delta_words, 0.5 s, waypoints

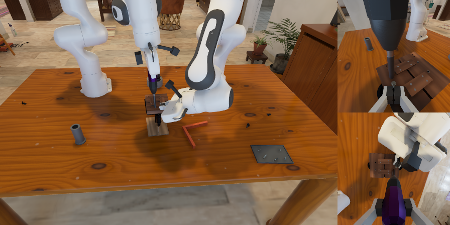R -58 354 682, 10 100 0, 21 -2 -98, 32. L -17 507 670, -87 38 32, 35 1 94, 2. Camera 669, 1 63 78, 100 -1 0

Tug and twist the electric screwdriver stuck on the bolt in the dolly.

R up 6 tipaway 0 close 9 L left 1 down 8 away 2 tipaway 0 close 2
